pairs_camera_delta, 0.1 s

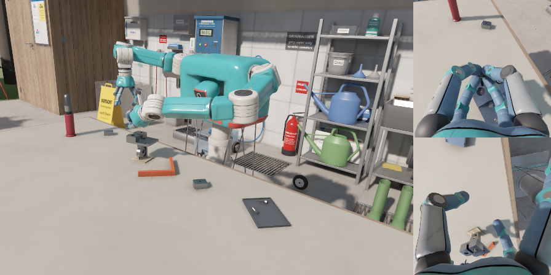R -375 -162 1362, -5 95 31, 98 11 -18, 54, tips 0 -33 123, 96 0 109, 0 34 123, -96 0 108. L -289 -63 1142, -57 18 81, 40 -79 46, 6, tips 0 9 123, 10 0 123, 0 -10 123, -10 0 123. Base. Camera 470, 6 -95 -31

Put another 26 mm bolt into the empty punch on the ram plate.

R: position x=+0 y=+0 z=+0 grip=-1 index index_x=+0 index_y=+0 index_z=+0 middle middle_x=+0 middle_y=+0 middle_z=+0 ring ring_x=+1 ring_y=+0 ring_z=+1 | L: position x=-6 y=+8 z=+7 rotation rx=+0.7 ry=-0.8 rz=+0.4 grip=-6 thumb thumb_x=+0 thumb_y=-5 thumb_z=-3 index index_x=-7 index_y=-1 index_z=-3 middle middle_x=+0 middle_y=+7 middle_z=-3 ring ring_x=+6 ring_y=-1 ring_z=-3 | base forward=+0 left=+0 turn_left=+0.0
